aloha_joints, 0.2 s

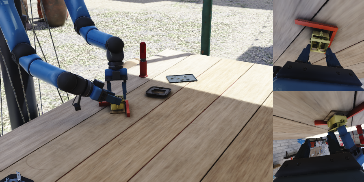R joints 14 24 65 59 -75 -82, 663 -166 97, 44 74 -51, -86 51 -1, 56. L joints -27 37 57 7 -78 -28, 625 -94 68, 17 -23 -96, 81 59 1, 52. Torso joints 662. Base. Camera 1517 -1319 740, -50 77 -39, 84 54 -2
[-0.472, 0.647, 0.987, 0.127, -1.368, -0.481, 0.56, 0.236, 0.423, 1.139, 1.030, -1.309, -1.431, 0.60, 0.662, 0.000, 0.000, 0.000]

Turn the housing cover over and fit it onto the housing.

[-0.476, 0.652, 0.981, 0.125, -1.368, -0.478, 0.46, 0.236, 0.423, 1.138, 1.030, -1.309, -1.431, 0.60, 0.662, 0.000, 0.000, 0.000]
